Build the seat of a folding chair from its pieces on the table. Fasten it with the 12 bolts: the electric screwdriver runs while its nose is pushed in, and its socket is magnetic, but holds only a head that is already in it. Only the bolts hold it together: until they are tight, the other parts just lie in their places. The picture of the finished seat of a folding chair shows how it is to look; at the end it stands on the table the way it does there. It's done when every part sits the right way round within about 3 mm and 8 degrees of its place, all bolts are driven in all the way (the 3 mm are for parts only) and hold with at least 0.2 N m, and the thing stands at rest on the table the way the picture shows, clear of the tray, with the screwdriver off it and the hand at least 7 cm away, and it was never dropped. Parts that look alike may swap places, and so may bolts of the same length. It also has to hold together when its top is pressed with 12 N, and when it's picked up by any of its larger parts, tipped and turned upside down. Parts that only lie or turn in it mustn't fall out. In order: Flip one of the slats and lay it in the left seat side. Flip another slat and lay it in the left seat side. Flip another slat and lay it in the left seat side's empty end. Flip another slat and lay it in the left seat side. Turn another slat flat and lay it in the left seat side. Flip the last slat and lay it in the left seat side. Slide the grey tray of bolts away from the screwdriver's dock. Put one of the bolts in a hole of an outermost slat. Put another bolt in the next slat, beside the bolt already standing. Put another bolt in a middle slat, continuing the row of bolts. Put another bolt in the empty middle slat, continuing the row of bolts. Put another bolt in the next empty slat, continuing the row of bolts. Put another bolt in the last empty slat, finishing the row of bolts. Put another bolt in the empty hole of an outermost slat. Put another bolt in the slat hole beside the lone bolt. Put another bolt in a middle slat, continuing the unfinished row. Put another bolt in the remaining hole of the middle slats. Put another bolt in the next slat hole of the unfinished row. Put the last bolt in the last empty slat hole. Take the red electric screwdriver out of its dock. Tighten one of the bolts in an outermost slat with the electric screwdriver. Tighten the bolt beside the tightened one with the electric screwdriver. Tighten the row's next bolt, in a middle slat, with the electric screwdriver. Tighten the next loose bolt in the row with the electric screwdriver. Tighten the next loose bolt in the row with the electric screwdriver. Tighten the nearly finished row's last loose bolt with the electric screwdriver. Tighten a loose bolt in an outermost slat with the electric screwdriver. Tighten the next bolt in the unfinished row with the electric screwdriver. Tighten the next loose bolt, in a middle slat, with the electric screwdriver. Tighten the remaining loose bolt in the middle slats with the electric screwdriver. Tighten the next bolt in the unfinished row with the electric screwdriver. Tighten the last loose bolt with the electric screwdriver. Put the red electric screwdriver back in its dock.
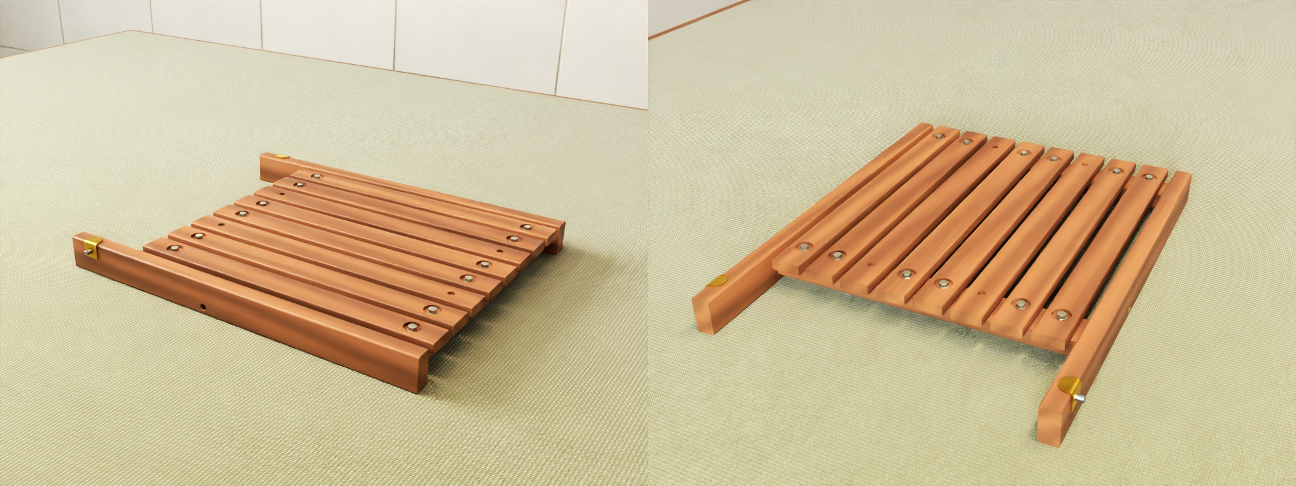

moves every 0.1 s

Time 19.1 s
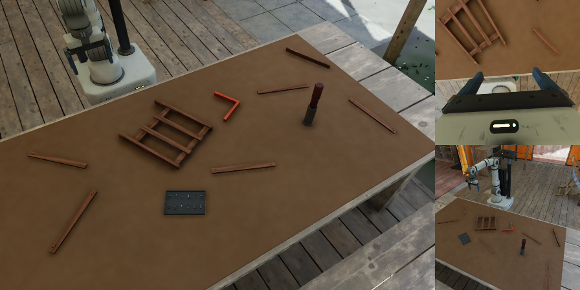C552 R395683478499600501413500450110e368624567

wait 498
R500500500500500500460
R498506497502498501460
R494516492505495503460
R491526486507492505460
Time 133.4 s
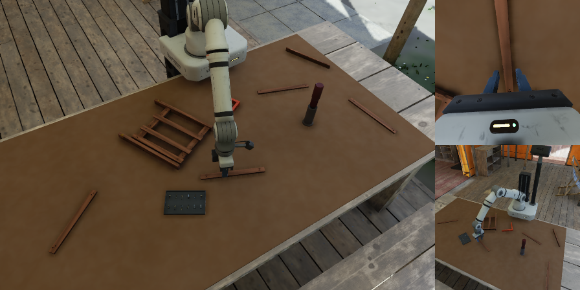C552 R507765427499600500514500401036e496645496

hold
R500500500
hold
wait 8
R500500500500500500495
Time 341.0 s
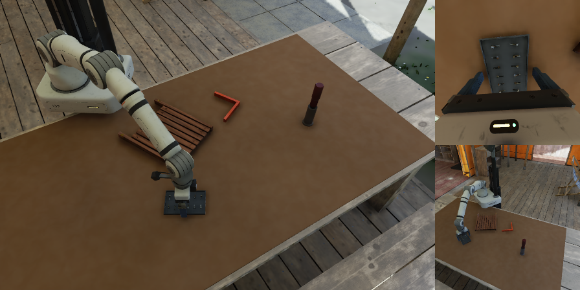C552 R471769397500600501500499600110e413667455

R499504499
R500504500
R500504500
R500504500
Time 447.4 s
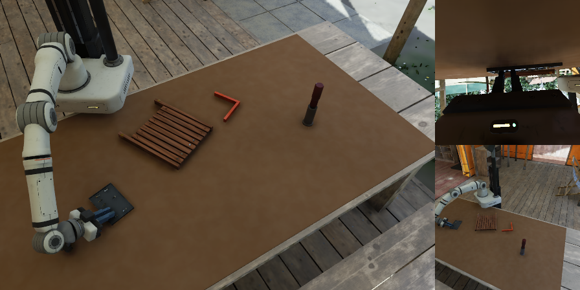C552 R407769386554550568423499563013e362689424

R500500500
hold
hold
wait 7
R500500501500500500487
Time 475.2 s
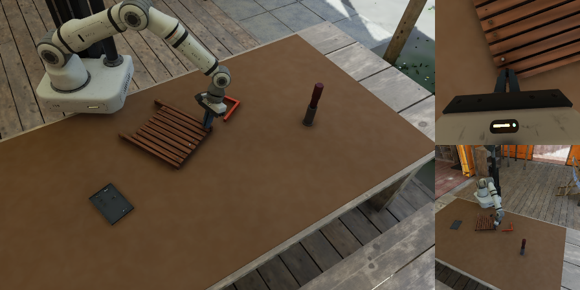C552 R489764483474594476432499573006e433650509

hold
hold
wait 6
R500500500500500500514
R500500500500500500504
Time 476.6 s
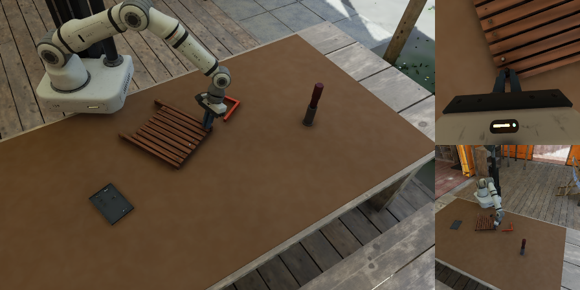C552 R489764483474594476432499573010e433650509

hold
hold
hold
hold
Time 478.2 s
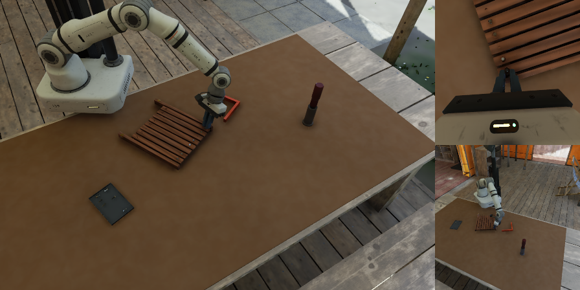C552 R489764483474594476432499573010e433650509

hold
hold
hold
hold
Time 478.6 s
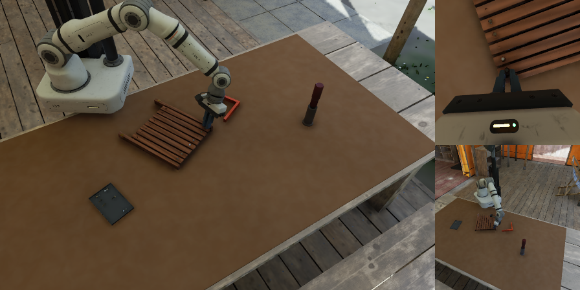C552 R489764483474594476432499573010e433650509

hold
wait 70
R499495499
R497486498
R490484492502500497500
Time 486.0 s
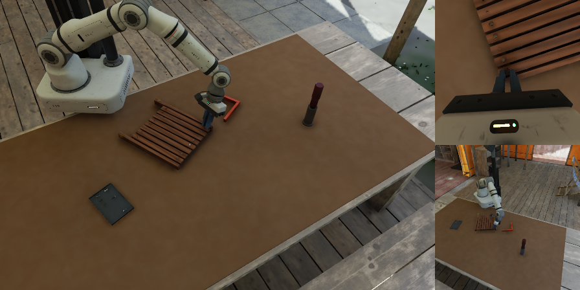C552 R488762482474594476432500573010e432648509

R480489483506499494500
R471495475509499491500
R466499471510499490500
R463500471511499489500
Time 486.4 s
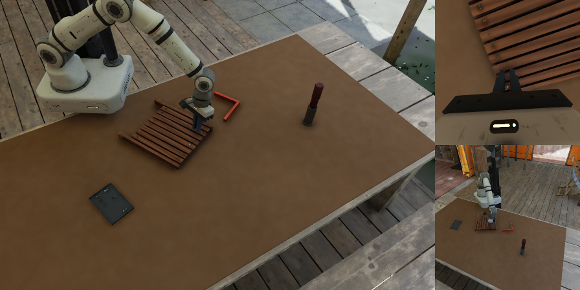C552 R477759473486598487431499572010e423636500

R462501470511498489500
R462500470511498489500
R463500470511499490500
R464499470511499490500
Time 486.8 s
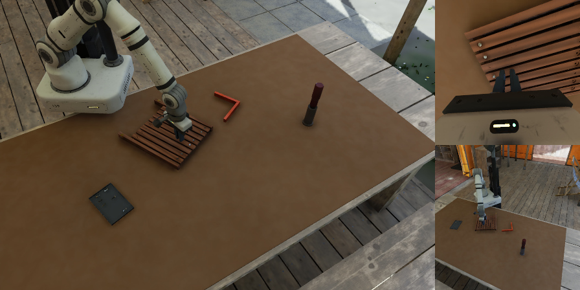C552 R461759460502600503429499570010e410628487

R464499470511499490500
R463498470511498490500
R463499470511498490500
R464501470511498489500
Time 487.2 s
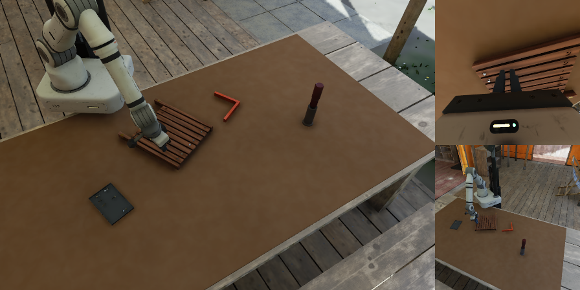C552 R446759448516597519427499569010e398626474

R465501470511498489500
R465500469511498490500
R465498469511498490500
R464498470511499490500
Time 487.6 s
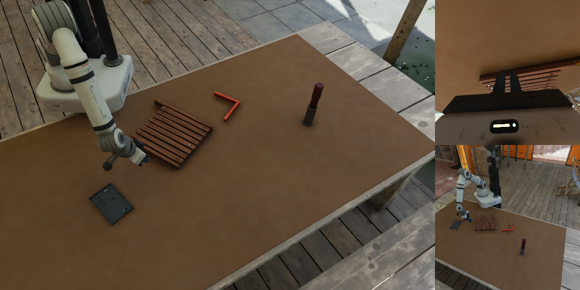C552 R431759435531588535426499567010e385630459

R463498471511499490500
R462499472511498490500
R463500472511498491500
R464501472512499491500
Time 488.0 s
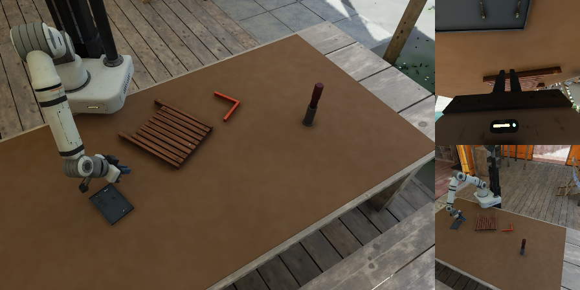C552 R417758424541578548424499565010e373638446

R464502471512499490500
R463502470511499490500
R461502470511498491500
R465505473511498492500
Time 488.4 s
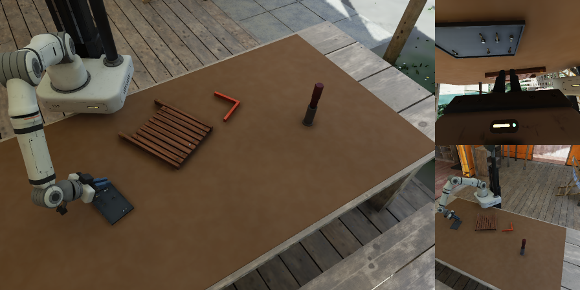C552 R399759409550560562423499564010e360653434

R472511479509499493500
R482515487506500495500
R491516494
R497513498
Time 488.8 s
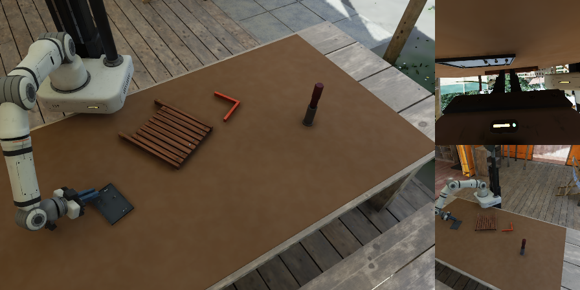C552 R391764403554550568422499563010e353667427

R500507500
hold
hold
hold
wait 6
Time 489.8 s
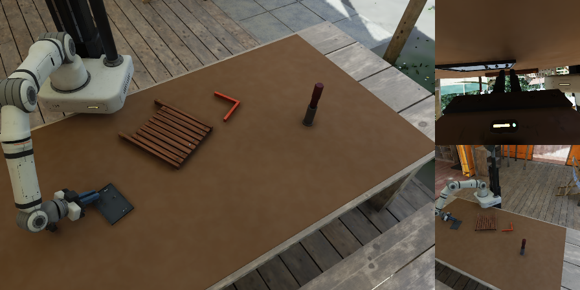C552 R391766403554550568422499563010e354669427

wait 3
R500501501
R500503501500501500500
R501505500500502500500
R501504499
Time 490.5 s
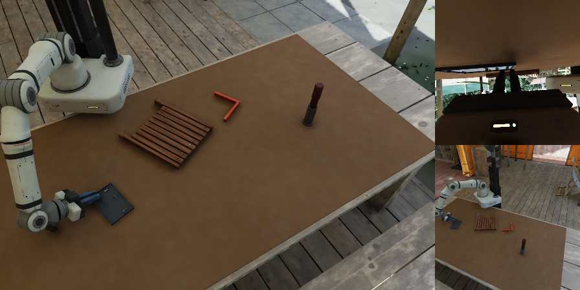C552 R391767403555550567423499564010e353669427

R501503499
R502502499
R502502500
R501502500
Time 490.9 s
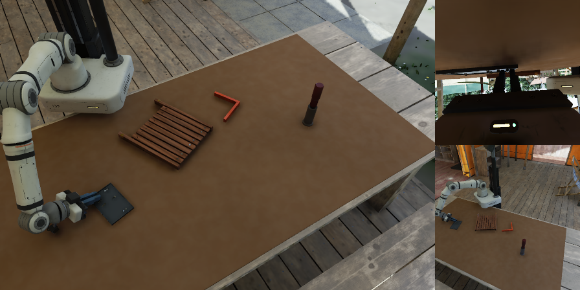C552 R392769402555550567423499564010e354670427

R500503500
R500503499
R500500500
hold
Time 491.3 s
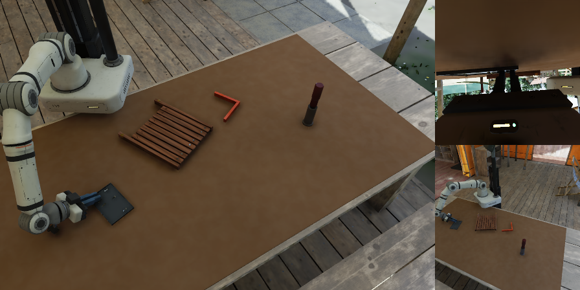C552 R392769402555550567423499564010e354671426

hold
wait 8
R500500500500500500490
hold
hold
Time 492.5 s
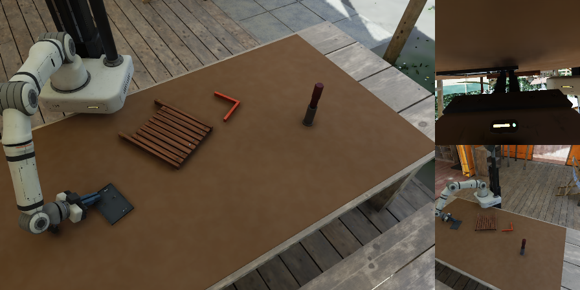C552 R392769402555550567423499564006e354671426

hold
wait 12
R500498501
R501489502
R505482505498499501500
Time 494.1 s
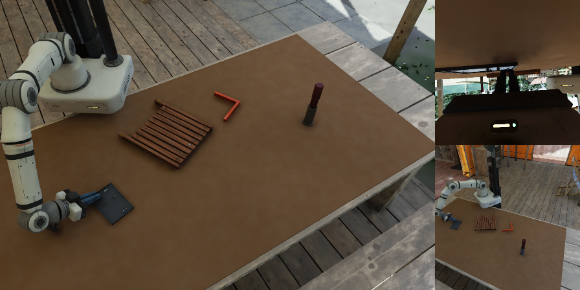C552 R392766403555550566423499564006e354669427

R516482515495496504500
R527486525492494507500
R534490531490493508500
R535492533489492508500
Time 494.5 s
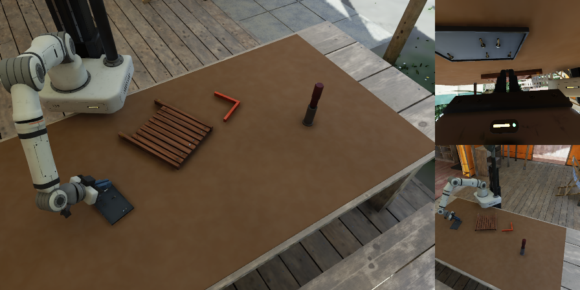C552 R402761412546561564419499559006e363654434

R535494533489492508500
R534494532489492507500
R532495533488492507500
R531495534488493507500
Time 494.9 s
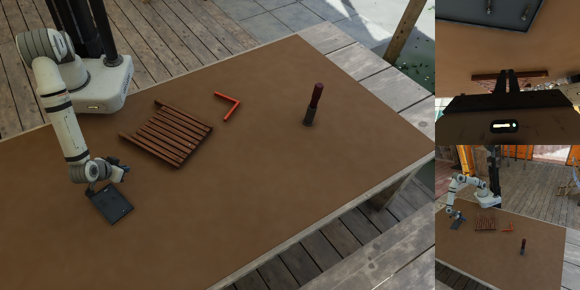C552 R418759428529577556412499548006e377641445

R530496537487492507500
R527497539487492506500
R524498540486492506500
R521498540486492506500
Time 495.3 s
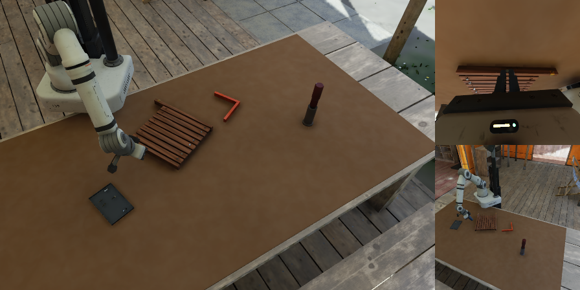C552 R429758444516590542407499537006e388630461

R520499542486491505500
R519500543486491505500
R519501544486492504500
R519500544486492504500
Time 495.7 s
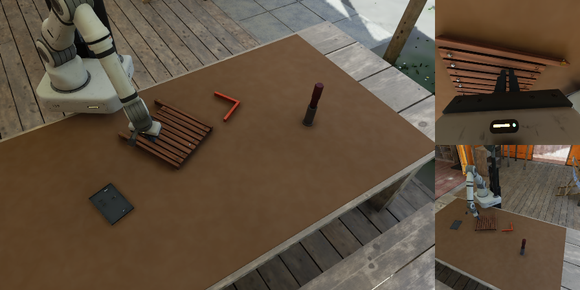C552 R437758463505597523403499526006e396622478

R518500545485491503500
R516500545485491503500
R513500545485491502500
R509499542485492502500
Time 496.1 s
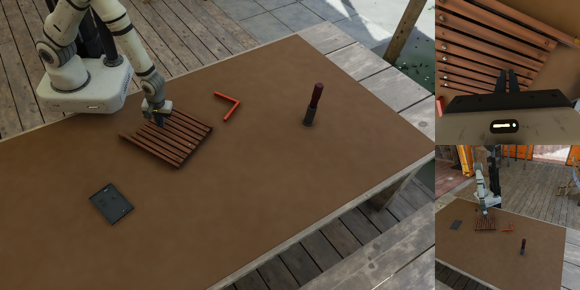C552 R443758481499600501401499513006e403618496

R505497534488494501500
R502497526491495501500
R501498521492496501500
R501498523492495500500
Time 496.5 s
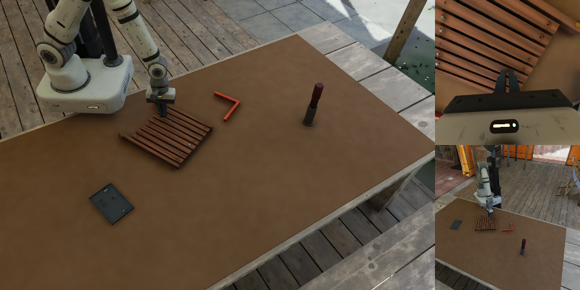C552 R444757493498599486400499505006e405616509

R500496532489494500500
R498496539486493500500
R499500539486493500500
R500506531489494500500
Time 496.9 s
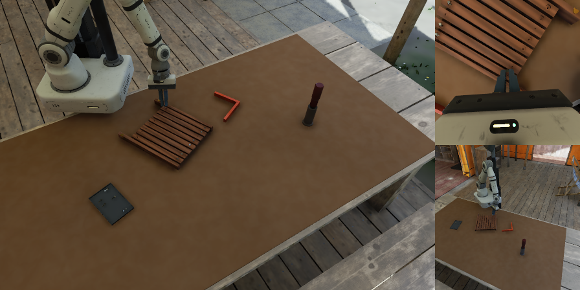C552 R444757508501595468400499495006e406616524

R500511517494496500500
R500512507
R500508501
hold
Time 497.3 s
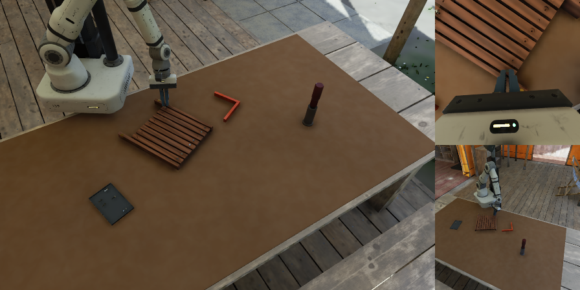C552 R444761511502593465400499493006e410619529

hold
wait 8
R500501500
R501503500
R502505500
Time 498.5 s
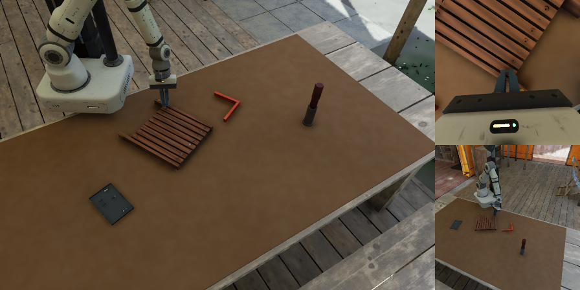C552 R444761511502594465400499493006e410619529

R502505500
R501504500
R500503500
R500503500
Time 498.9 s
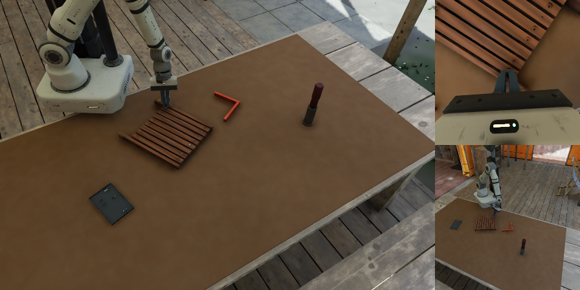C552 R445763511502594465400499493006e412621529

R500504500
R500503500
R500502500
hold
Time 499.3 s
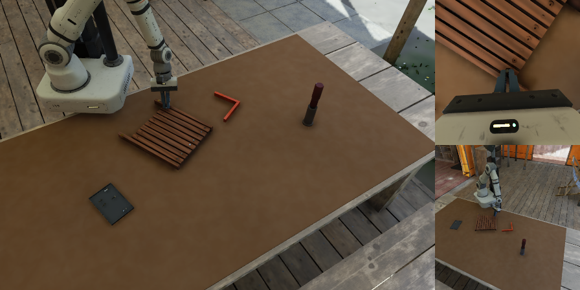C552 R445764511502594465400499493006e413622529

hold
hold
hold
hold
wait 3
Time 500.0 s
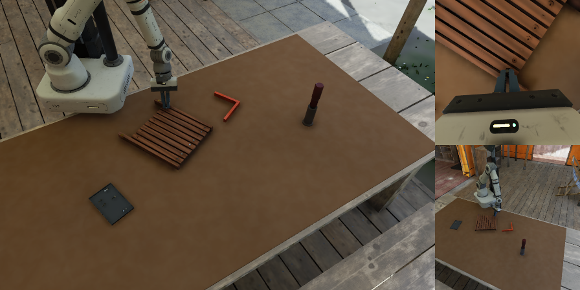C552 R445764511502594465400499493006e413622529

R500501500500500500514
R500501500500500500504
hold
hold
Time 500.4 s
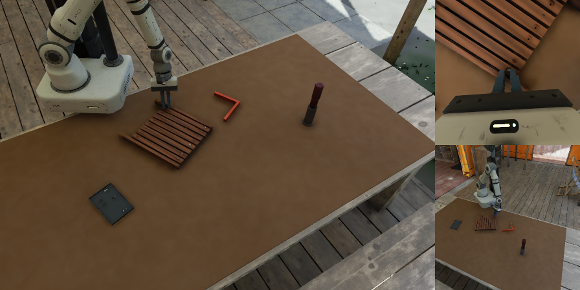C552 R445764511502594465400499493010e413622530

hold
hold
hold
hold
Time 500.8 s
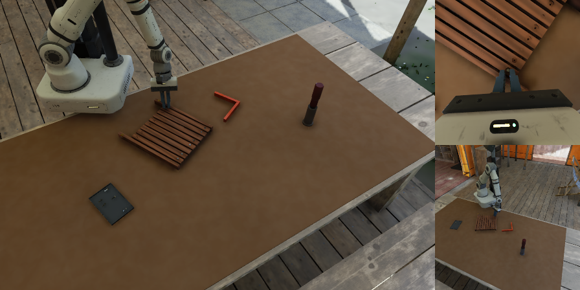C552 R445764511502594465400499493010e413622529

hold
hold
hold
hold
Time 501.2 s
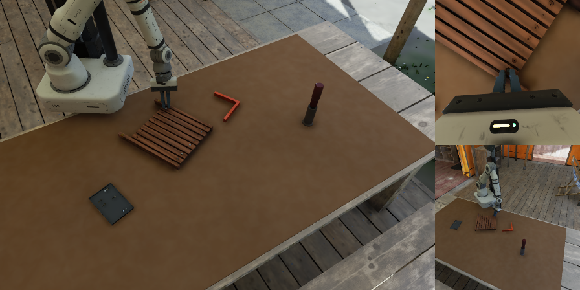C552 R445764511502594465400499493010e413622529

hold
hold
hold
hold
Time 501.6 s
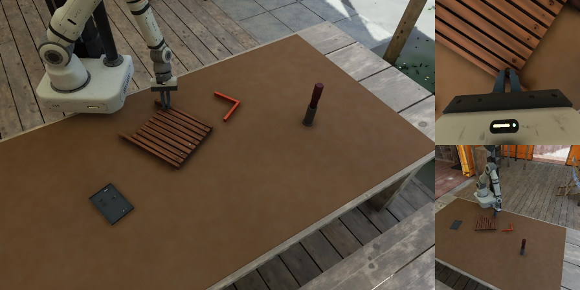C552 R445764511502594465400499493010e413622529

hold
hold
hold
hold
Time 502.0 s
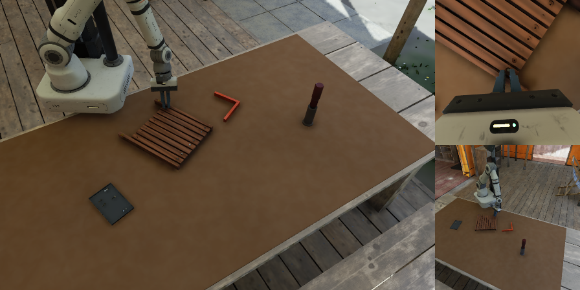C552 R445764511502594465400499493010e413622529

hold
hold
hold
hold
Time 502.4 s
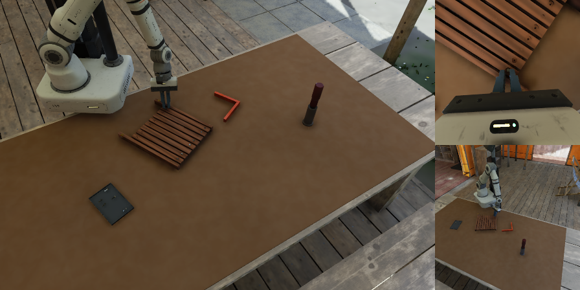C552 R445764511502594465400499493010e413622529

hold
hold
hold
hold
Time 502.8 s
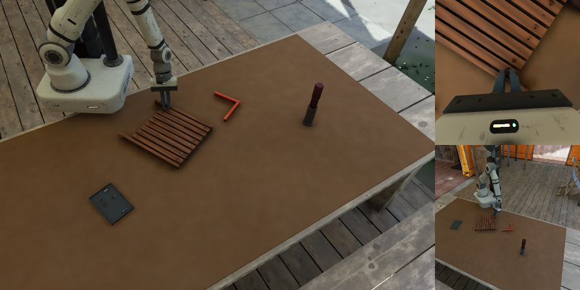C552 R445764511502594465400499493010e413622529

hold
hold
hold
hold
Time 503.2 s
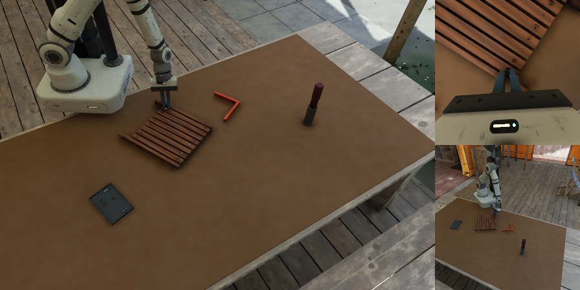C552 R445764511502594465400499493010e413622529

hold
hold
hold
hold
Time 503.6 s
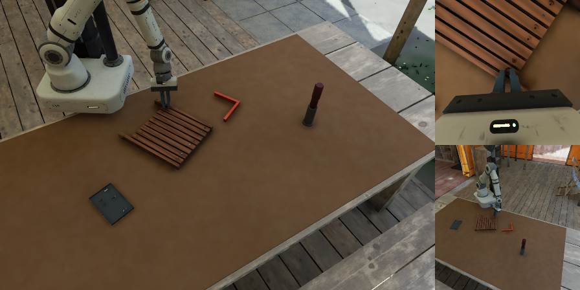C552 R445764511502594465400499493010e413622529

hold
hold
hold
hold
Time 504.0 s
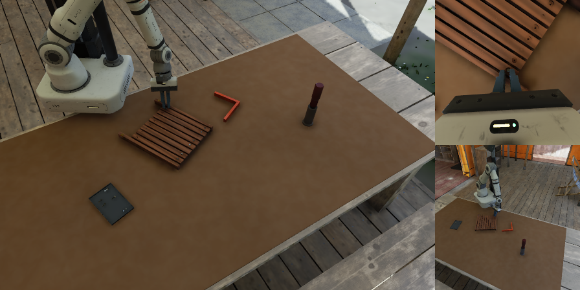C552 R445764511502594465400499493010e413622529

hold
hold
hold
hold
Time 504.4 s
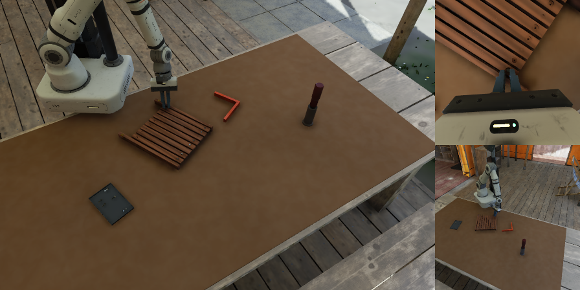C552 R445764511502594465400499493010e413622529

hold
hold
hold
hold
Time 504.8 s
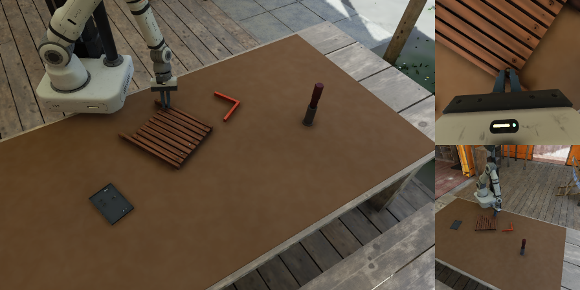C552 R445764511502594465400499493010e413622529

hold
hold
hold
hold
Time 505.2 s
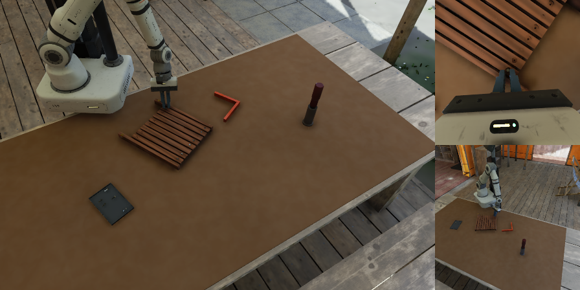C552 R445764511502594465400499493010e413622529

hold
hold
hold
hold
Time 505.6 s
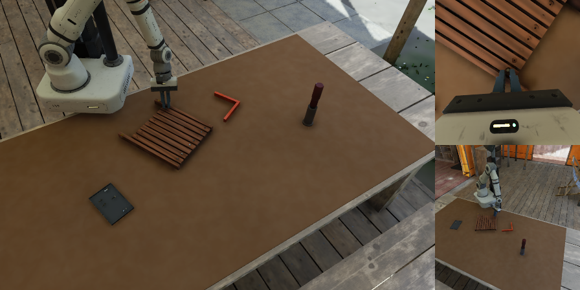C552 R445764511502594465400499493010e413622529

hold
hold
hold
hold
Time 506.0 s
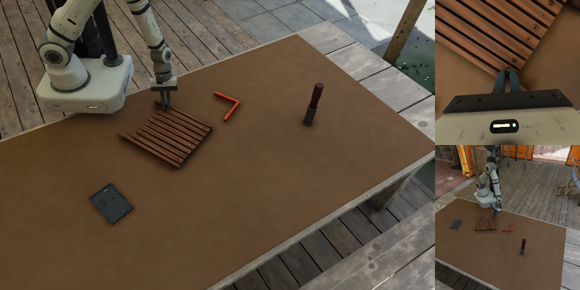C552 R445764511502594465400499493010e413622529

hold
hold
hold
hold
